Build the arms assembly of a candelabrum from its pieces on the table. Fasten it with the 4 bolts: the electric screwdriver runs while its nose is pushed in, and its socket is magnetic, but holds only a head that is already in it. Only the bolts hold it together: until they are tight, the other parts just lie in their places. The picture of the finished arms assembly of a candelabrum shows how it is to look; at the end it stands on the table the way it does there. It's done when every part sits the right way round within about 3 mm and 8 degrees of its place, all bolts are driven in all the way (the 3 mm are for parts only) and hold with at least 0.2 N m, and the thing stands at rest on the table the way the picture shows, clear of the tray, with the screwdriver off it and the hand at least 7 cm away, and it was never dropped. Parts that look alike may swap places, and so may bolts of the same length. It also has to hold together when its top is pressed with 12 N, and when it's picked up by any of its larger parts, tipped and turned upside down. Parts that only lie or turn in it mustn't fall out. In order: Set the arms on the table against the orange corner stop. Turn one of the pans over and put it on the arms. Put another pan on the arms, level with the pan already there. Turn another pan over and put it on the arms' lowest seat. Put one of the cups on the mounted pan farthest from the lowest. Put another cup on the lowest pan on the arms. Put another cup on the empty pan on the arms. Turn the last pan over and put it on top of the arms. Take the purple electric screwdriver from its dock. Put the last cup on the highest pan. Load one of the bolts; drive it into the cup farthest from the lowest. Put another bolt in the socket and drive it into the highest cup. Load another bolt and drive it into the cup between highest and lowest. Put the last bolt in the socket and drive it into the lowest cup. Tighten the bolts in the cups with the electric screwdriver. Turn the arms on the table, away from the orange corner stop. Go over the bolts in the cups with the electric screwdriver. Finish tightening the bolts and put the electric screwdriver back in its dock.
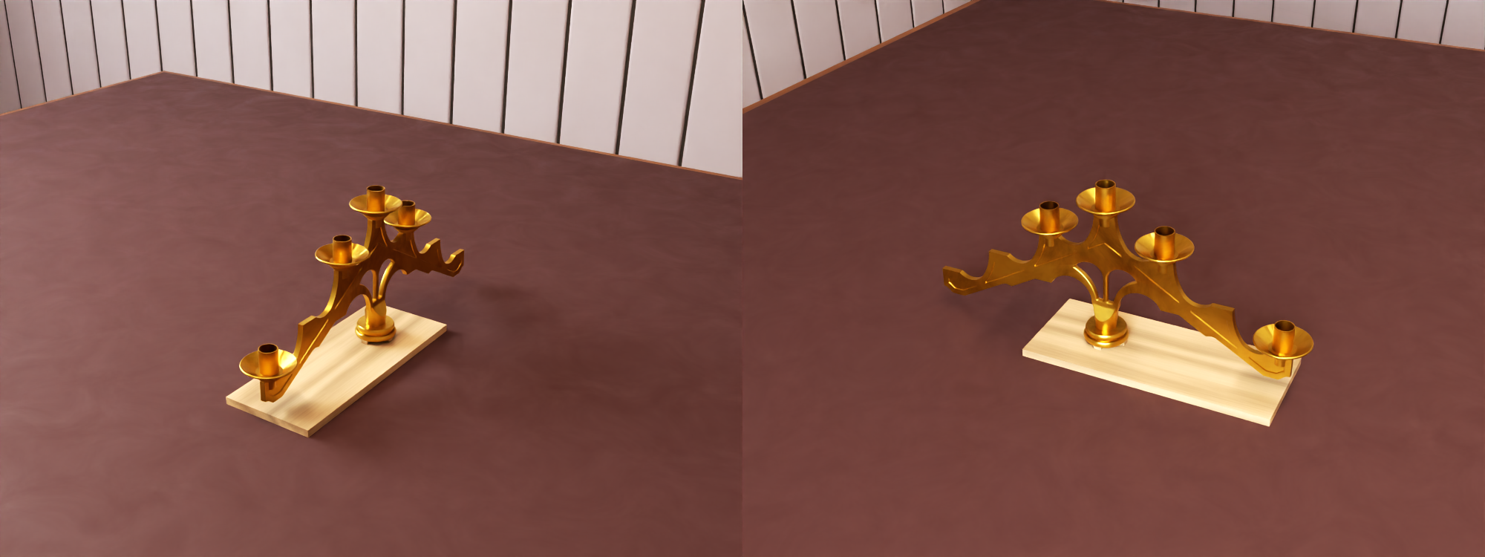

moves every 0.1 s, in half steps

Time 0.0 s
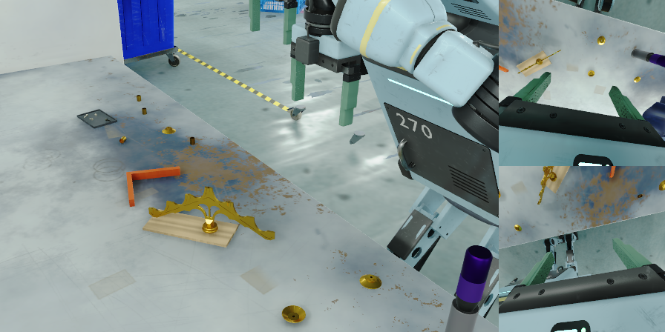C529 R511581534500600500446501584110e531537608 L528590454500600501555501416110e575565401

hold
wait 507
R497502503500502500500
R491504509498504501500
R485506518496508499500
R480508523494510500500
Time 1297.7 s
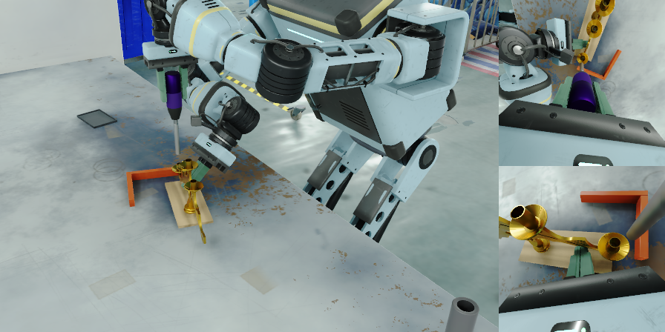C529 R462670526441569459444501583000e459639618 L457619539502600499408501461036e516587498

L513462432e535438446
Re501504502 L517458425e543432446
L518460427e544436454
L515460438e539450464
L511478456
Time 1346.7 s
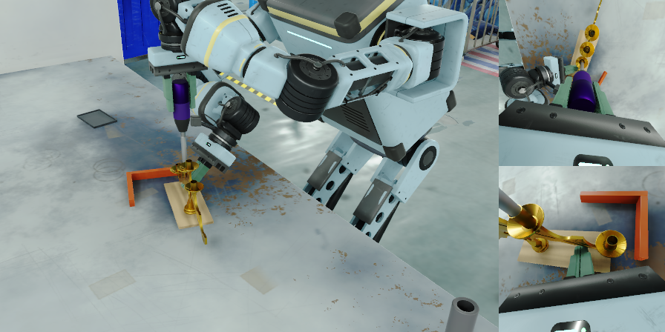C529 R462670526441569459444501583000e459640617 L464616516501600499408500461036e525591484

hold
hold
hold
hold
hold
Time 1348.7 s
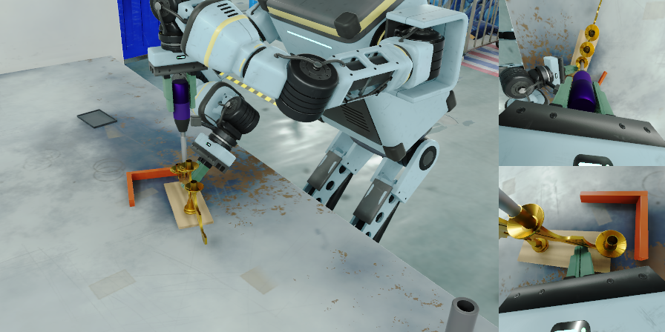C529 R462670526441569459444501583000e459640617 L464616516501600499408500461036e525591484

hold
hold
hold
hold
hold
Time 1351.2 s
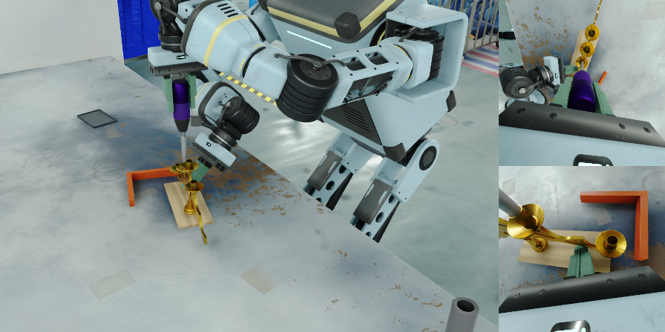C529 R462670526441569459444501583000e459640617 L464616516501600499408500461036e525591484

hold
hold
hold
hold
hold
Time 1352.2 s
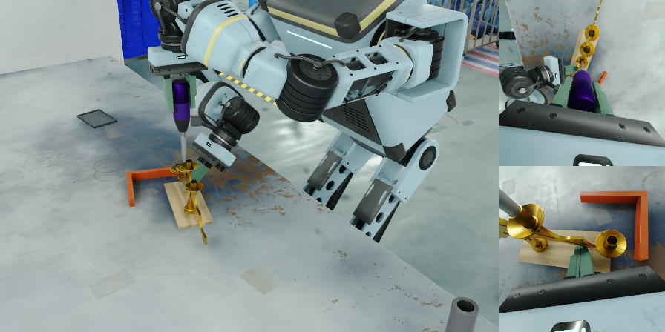C529 R462670526441569459444501583000e459640617 L464616516501600499408500461036e525591484

hold
hold
hold
hold
hold
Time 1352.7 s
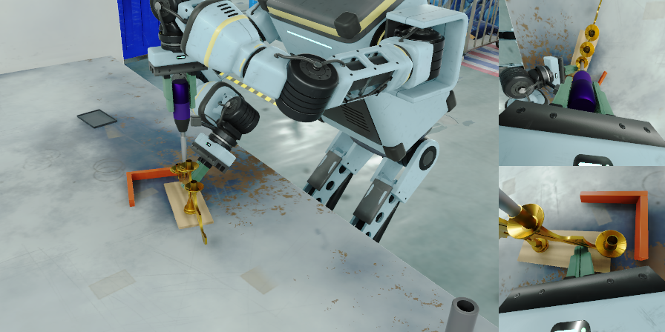C529 R462670526441569459444501583000e459640617 L464616516501600499408500461036e525591484

hold
hold
hold
hold
hold
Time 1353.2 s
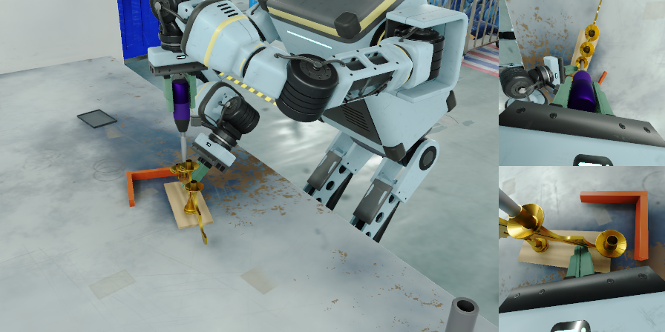C529 R462670526441569459444501583000e459640617 L464616516501600499408500461036e525591484

hold
hold
hold
Le504482494
Le511460490
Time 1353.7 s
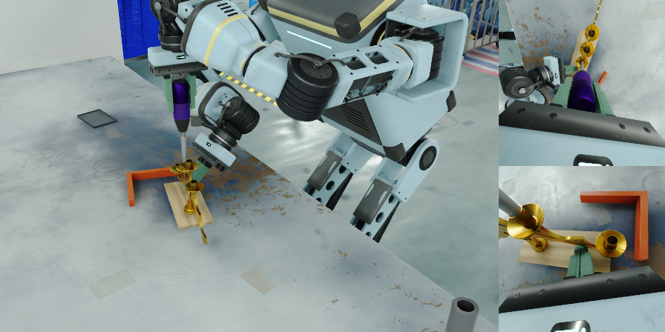C529 R462670526441569459444501583000e459640617 L463616516501600499408501461036e525590483

Le513452489
L498502501e512450492
Le511452494
Le511448496
Re500508500 Le513450500
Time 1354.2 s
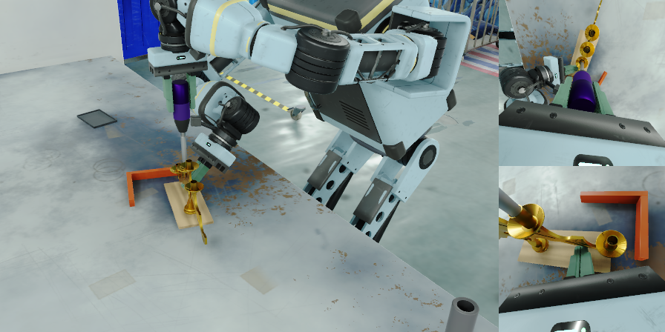C529 R462670526441569459444501583000e459638618 L463616516501600499408501461036e529576481

Le512448504
Le511452507
Le509458508
hold
hold
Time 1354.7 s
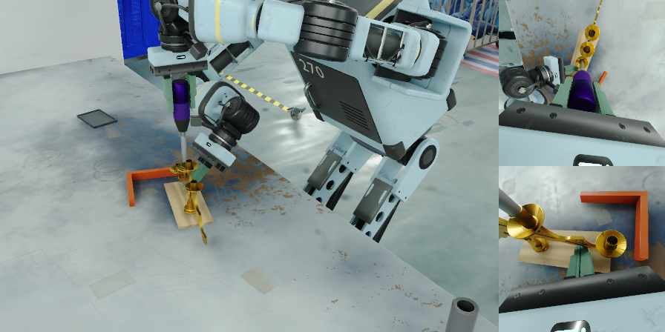C529 R462670526441569459444501583000e459638618 L463616516501600499408500460036e531565483

hold
L499502498
hold
hold
hold
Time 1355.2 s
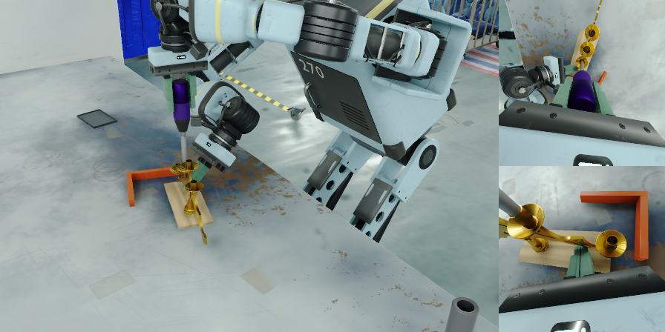C529 R462670526441569459444501583000e459638618 L464616516501600499408500461036e531565483

hold
hold
hold
hold
R499518503
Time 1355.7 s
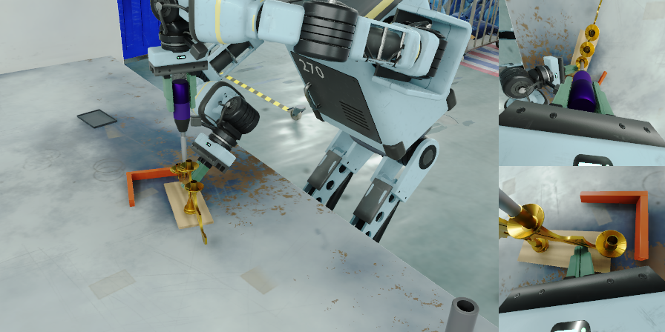C529 R462670526441569459444501583000e459638618 L464616516501600499408500461036e532565483

R499514503
R499510503
R498506501
R498504501
R500500500
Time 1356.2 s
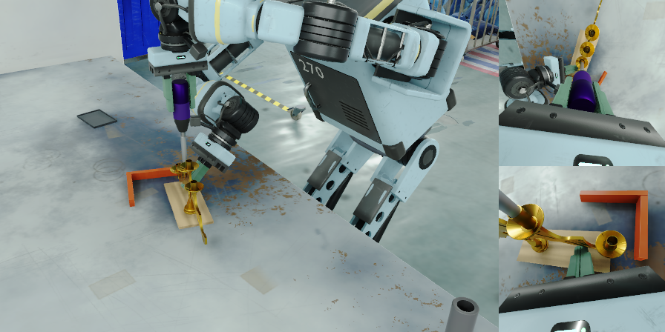C529 R462670526441570459444501583000e459638617 L463616516501600499408501461036e532565483

hold
hold
R503500501
R507498502
R516492499
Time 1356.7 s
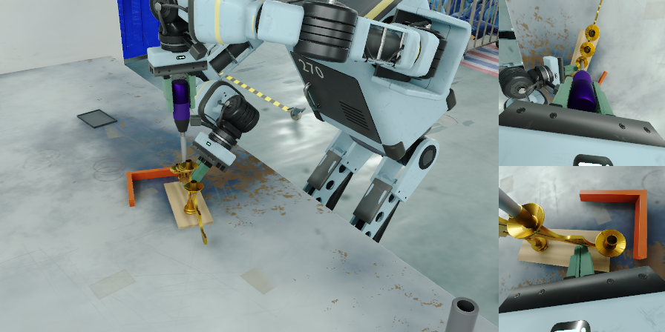C529 R462670527442571460444500583000e459638617 L463616516501600499408501460036e532565483

R525486498499500503500
R528474497494500508500
R530458494492498513500
R528444491487498519500
R525438487486500522500e500484468
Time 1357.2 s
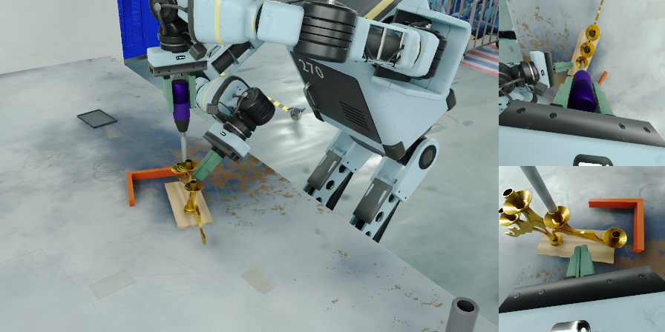C529 R470661525436562455443501582000e461638613 L463616516501600500408501460036e531565483

R517438488486500522500
R506438487485500524500
R497444484485498524500
R487450481486498522500e491474486
R484462484489500516500
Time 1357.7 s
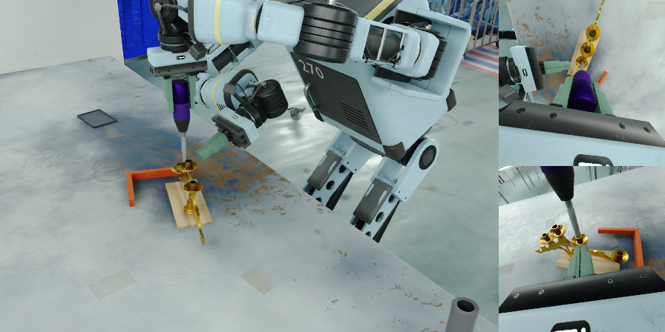C529 R471645521425540447442500581000e460632607 L463616516501600499408501461035e531565483

R487472487493500511500
R493486492496500506500
R497494497 L500504500
L500502500
hold
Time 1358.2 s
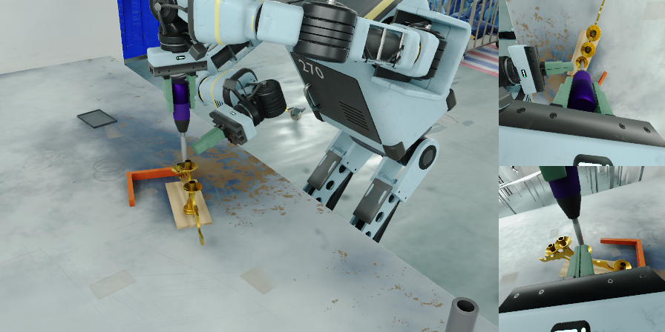C529 R470641520423534446442501582000e459631606 L463616516501600499408501461036e531565483

hold
hold
hold
hold
L500504500
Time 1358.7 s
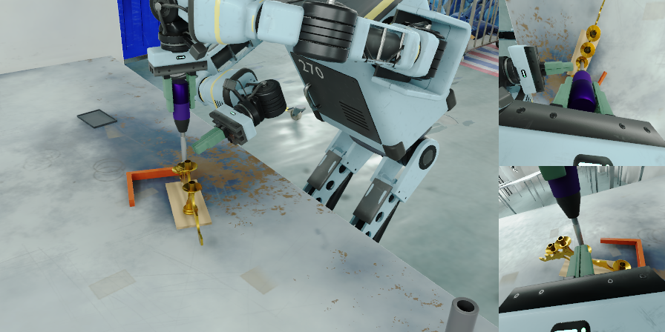C529 R470641520423534446442501582000e459631606 L463616516501600499408501461035e531565483

L500502500
hold
hold
hold
hold
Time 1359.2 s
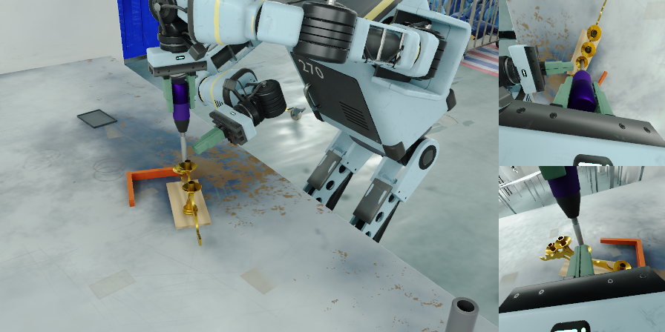C529 R470641520423534446442501582000e459631606 L463616516502600500408501460035e531566483

hold
L500504500
L500502500
hold
hold
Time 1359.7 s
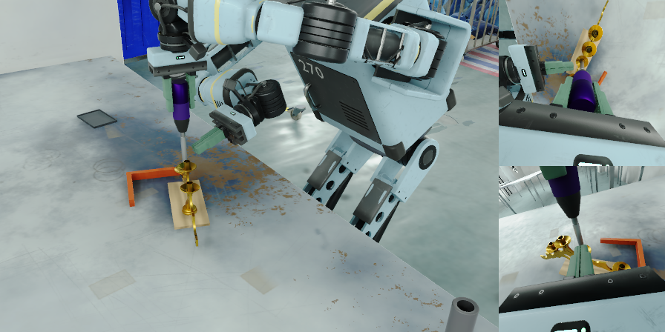C529 R470641520423534446442501582000e459631606 L463616516501600499408501460035e531566483

hold
hold
hold
hold
hold
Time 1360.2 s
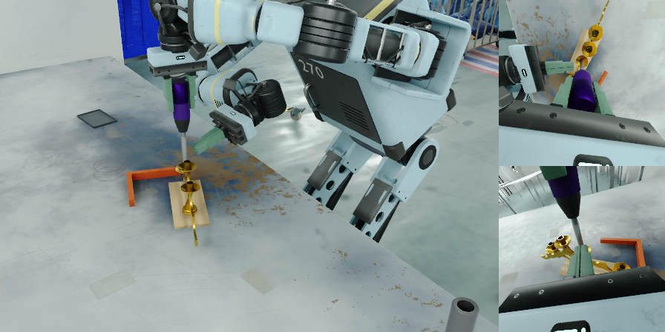C529 R470641520423534446442501582000e459631606 L463616517501600500408501461036e531566483

hold
hold
hold
hold
hold
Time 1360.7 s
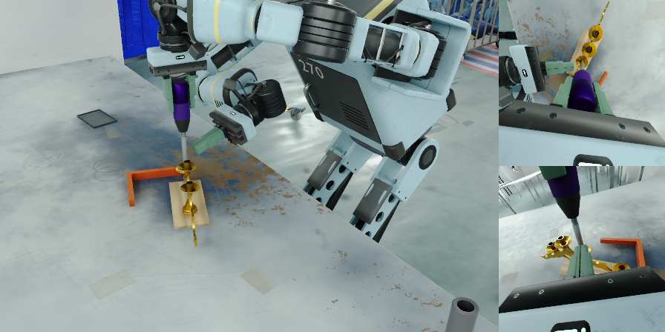C529 R470641520423534446442501582000e459631606 L463616516502600500408502460036e531566483

hold
hold
L499504498
L499502498
hold
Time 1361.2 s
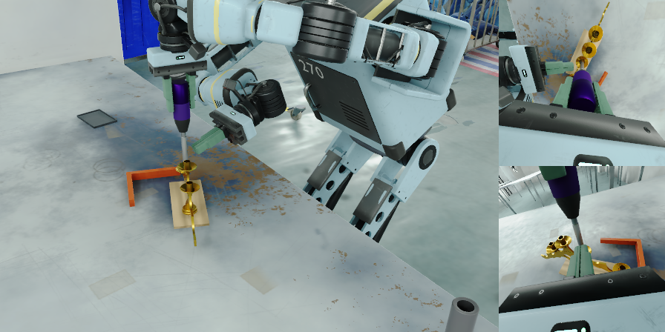C529 R470641520423534446442501582000e459631606 L463616516502600499408501461036e531566483

hold
hold
L500504500
L500502500
hold
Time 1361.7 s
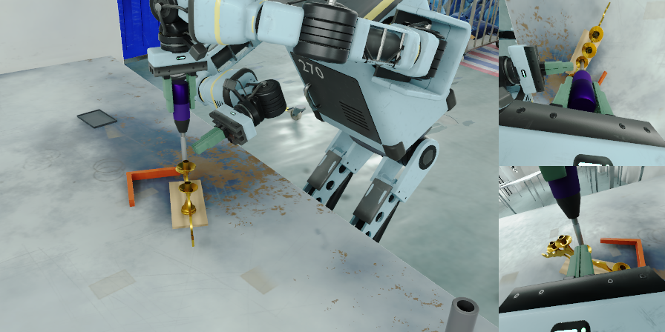C529 R470641520423534446442501582000e459631606 L463616516501600499408501461036e531566483

hold
hold
hold
hold
hold
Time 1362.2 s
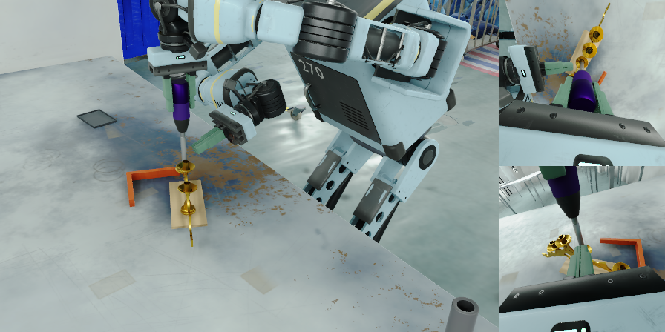C529 R470641520423534446442501582000e459631606 L463616516501600499408500461036e531566483

hold
hold
hold
hold
hold
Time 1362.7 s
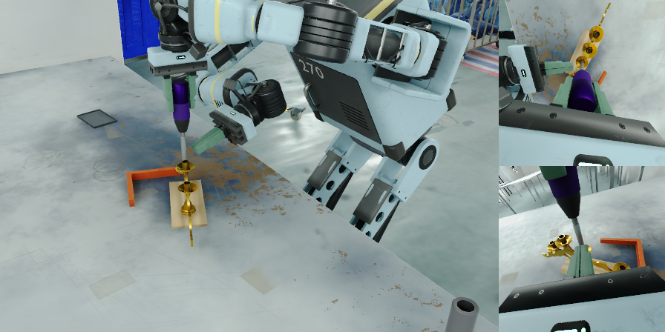C529 R470641520423534446442501582000e459631606 L463616516501600499408500461035e531565483

hold
hold
hold
hold
hold
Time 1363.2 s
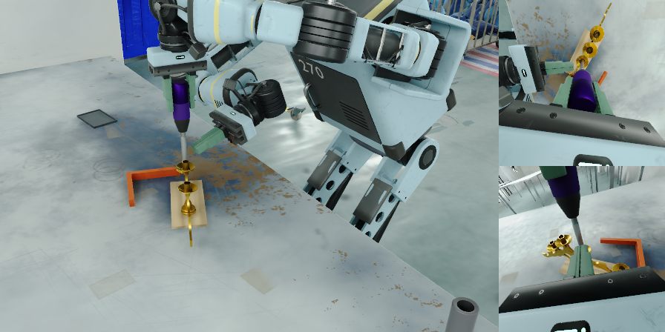C529 R470641520423534446442501582000e459631606 L463616517501600499408501461036e531566483

L502504499
hold
L500502500
hold
hold
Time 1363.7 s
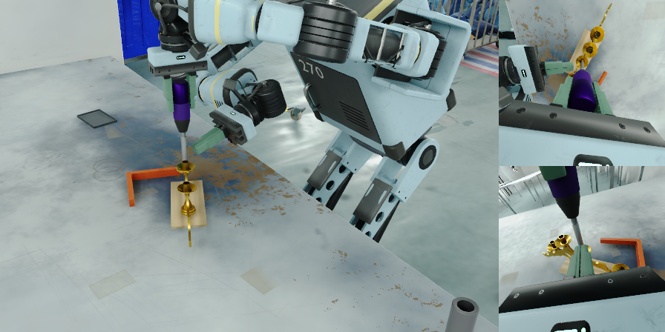C529 R470641520423534446442501582000e459631606 L463616516501600499408500461036e531566483

hold
hold
hold
hold
hold
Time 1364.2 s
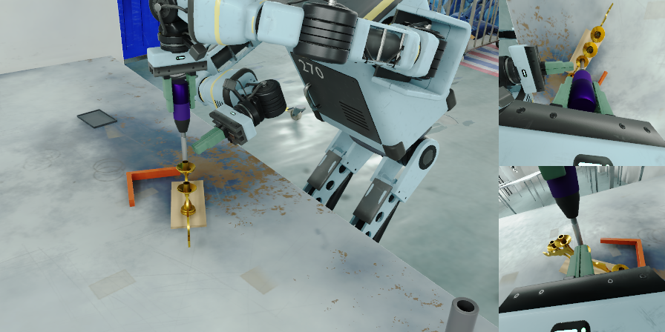C529 R470641520423534446442501582000e459631606 L463616516501600500408501460035e531566482

hold
hold
hold
hold
hold
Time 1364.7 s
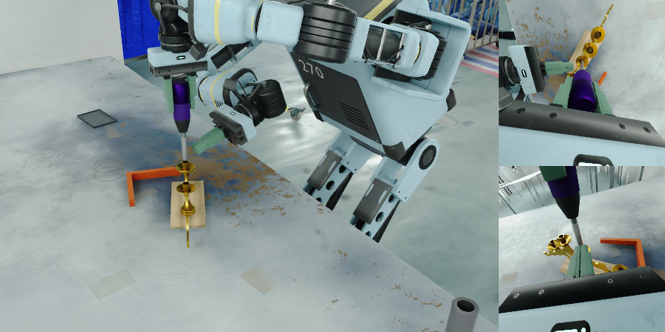C529 R470641520423534446442501582000e459631606 L463616516501600499408501461035e531565483

hold
hold
hold
hold
hold
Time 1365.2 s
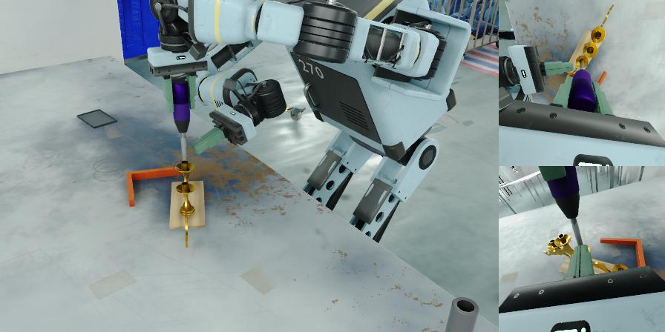C529 R470641520423534446442501582000e459631606 L463616516501600499408500461035e531566483

hold
hold
hold
hold
hold
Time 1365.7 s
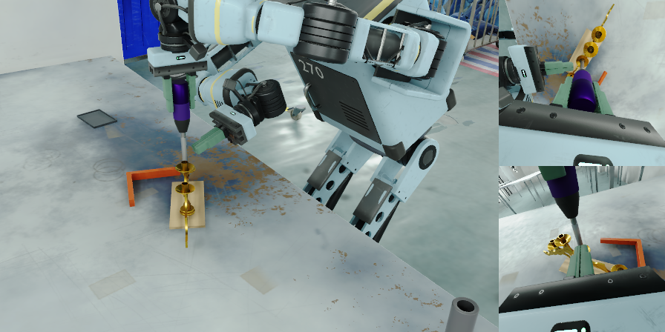C529 R470641520423534446442501582000e459631606 L463616516501600500408501460035e532566482

hold
hold
hold
hold
hold
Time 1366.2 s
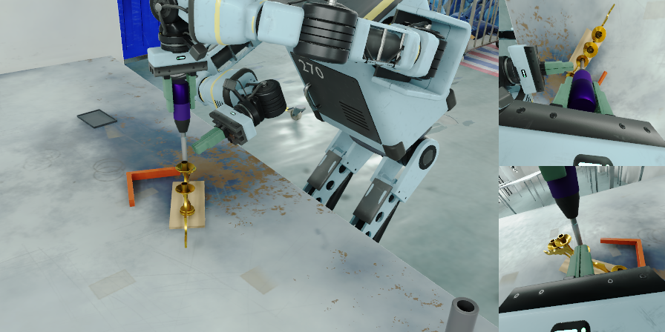C529 R470641520423534446442501582000e459631606 L463616516501600500408501461035e532566482

hold
hold
hold
hold
hold
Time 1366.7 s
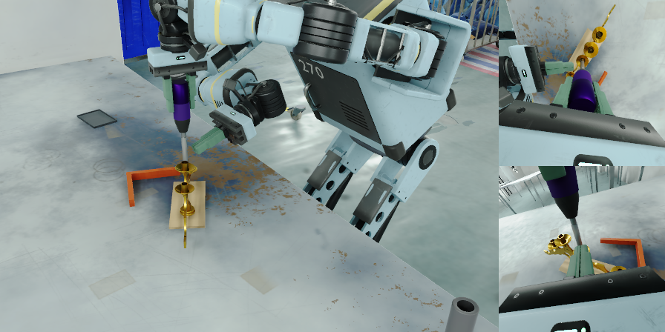C529 R470641520423534446442501582000e459631606 L463616516501600500408501460036e531566482

hold
hold
hold
hold
hold
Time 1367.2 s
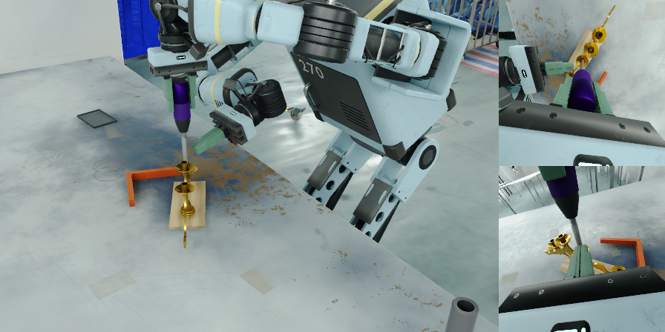C529 R470641520423534446442501582000e459631606 L464616516501600499408501460036e531566483

hold
hold
hold
hold
hold
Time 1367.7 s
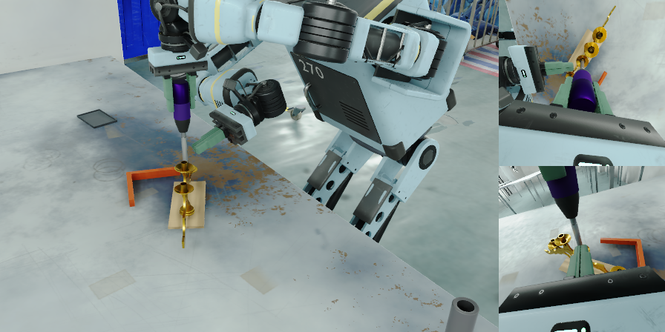C529 R470641520423534446442501582000e459631606 L463616516501600499408500460036e531566483

hold
hold
hold
hold
hold
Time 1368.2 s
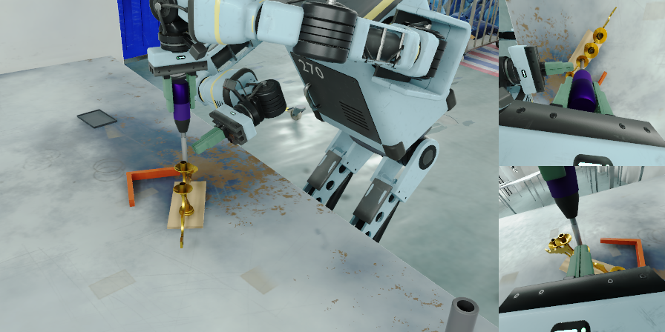C529 R470641520423534446442501582000e459631606 L463616516502600499408501460036e531566483

hold
L500504500
L500500500
hold
hold
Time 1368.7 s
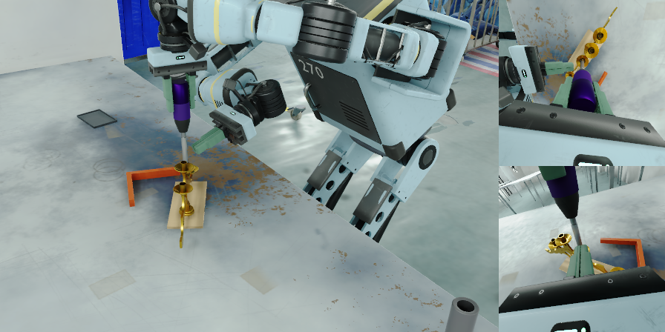C529 R470641520423534446442501582000e459631606 L463616516502600499408501460036e531566483

hold
hold
hold
L500504500
L500502500
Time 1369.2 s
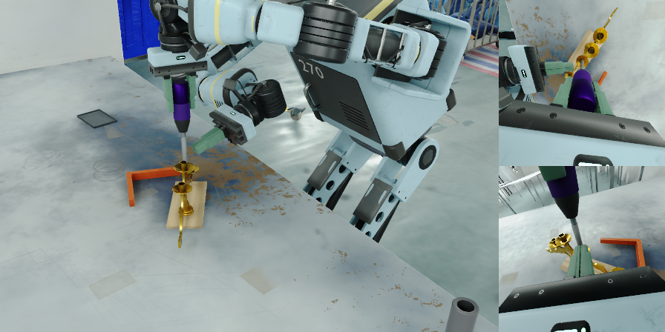C529 R470641520423534446442501582000e459631606 L463616516501600499408501461035e532566482

hold
hold
hold
hold
hold
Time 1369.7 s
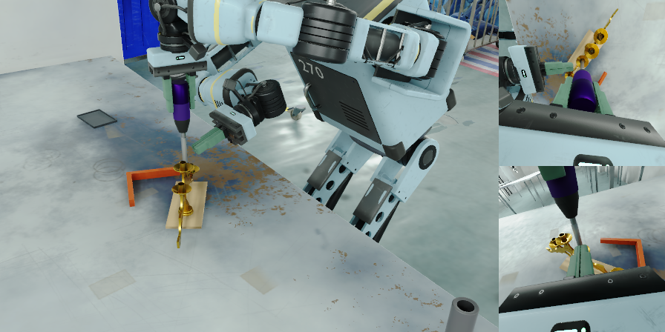C529 R470641520423534446442501582000e459631606 L463616516502600499408501460035e531566483

hold
hold
hold
hold
hold
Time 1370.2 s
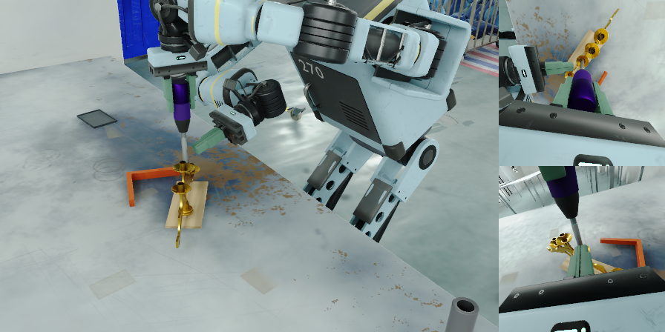C529 R470641520423534446442501582000e459631606 L463616516501600499408501461035e531566482

L500502500
L500500500
L500500500
hold
hold
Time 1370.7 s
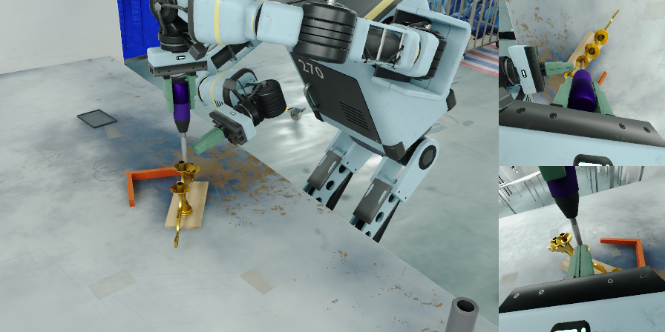C529 R470641520423534446442501582000e459631606 L463616516501600499408501460036e531566483

hold
hold
hold
hold
hold
